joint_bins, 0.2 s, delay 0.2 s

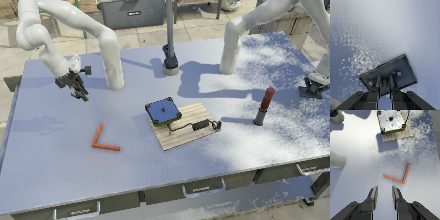R joints -88 45 -87 104 25 76 85, 360 -457 241, -1 35 -94, 100 0 -1, 31. L joints -30 45 28 103 -19 35 115, 343 709 30, -10 11 -99, -76 -65 0, 16. Camera 1248 -285 1064, -66 13 -74, 20 98 0

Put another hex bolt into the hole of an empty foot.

128 128 128 128 128 128 128 93 128 128 128 128 128 128 128 24
